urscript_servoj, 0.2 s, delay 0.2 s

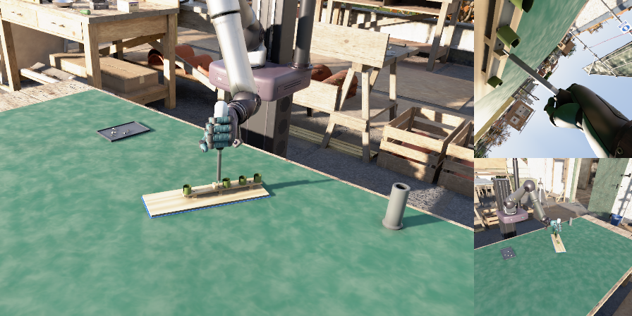R joints -18 54 24 113 18 -78 -115, 582 259 167, 93 -37 -2, 37 93 -7, 0, tips 34 65 102, 20 38 68, 6 37 68, -9 32 64, -22 31 61. Torso joints 657. Base. Camera 1290 919 604, -71 -54 -44, -62 78 5
servoj([-0.3132, 0.9491, 0.4153, 1.9754, 0.3071, -1.3605, -2.0086])
rq_move(255)
set_thumb([0.034, 0.065, 0.102])
set_index([0.020, 0.038, 0.068])
set_middle([0.006, 0.037, 0.068])
set_ring([-0.009, 0.032, 0.064])
set_little([-0.022, 0.031, 0.061])
set_torso([0.657])
set_base([0.000, 0.000, 0.0000])

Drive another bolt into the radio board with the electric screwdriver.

servoj([-0.3219, 0.9660, 0.4151, 1.9694, 0.3102, -1.3691, -2.0060])
set_thumb([0.033, 0.069, 0.099])
set_index([0.022, 0.046, 0.056])
set_middle([0.006, 0.045, 0.057])
set_ring([-0.010, 0.042, 0.054])
set_little([-0.022, 0.040, 0.050])
set_base([0.000, 0.000, 0.0001])
